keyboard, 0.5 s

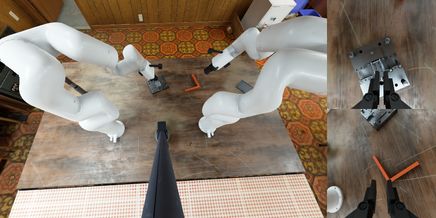R 306 597 518, -59 79 -14, 21 32 92, 18. L -65 669 508, 45 89 3, 6 1 -100, 6. Camera 782, 0 93 36, 100 0 0

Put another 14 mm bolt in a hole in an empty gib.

R> d110 r13 s27 k14 e12 l14 L> a20 f22 s6 k1 j2 x6
